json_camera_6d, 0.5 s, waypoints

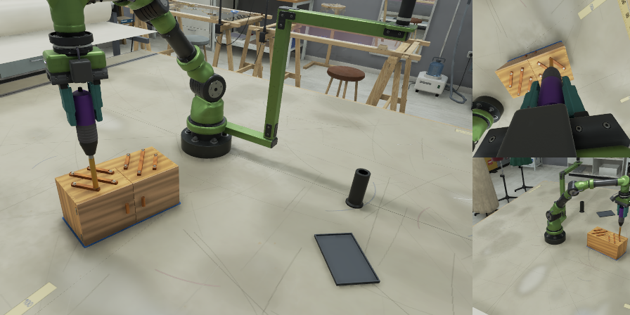R -291 -80 685, -5 87 49, -83 23 -51, 37. Camera 1348, 6 -86 -51
{"arm": {"position": [-0.291, -0.080, 0.685], "rotation": [0.555, 0.430, -0.712, -0.830, 0.233, -0.506], "gripper": 0.037}}

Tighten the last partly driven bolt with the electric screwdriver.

{"arm": {"position": [-0.291, -0.075, 0.687], "rotation": [0.554, 0.433, -0.711, -0.831, 0.233, -0.505], "gripper": 0.027}}
